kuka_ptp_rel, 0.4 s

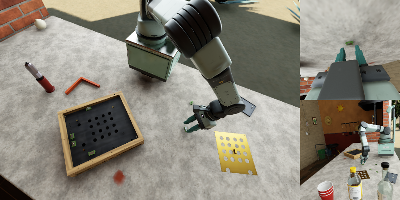R joints -34 71 41 98 -76 68 -10, 280 325 39, 28 -37 -89, 79 62 -1, 33. Camera 604 231 644, -51 -19 -84, -44 89 6

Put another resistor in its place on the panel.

PTP_REL {A1 14.87, A2 -1.01, A3 5.70, A4 8.01, A5 -3.05, A6 -18.05, A7 -4.95}
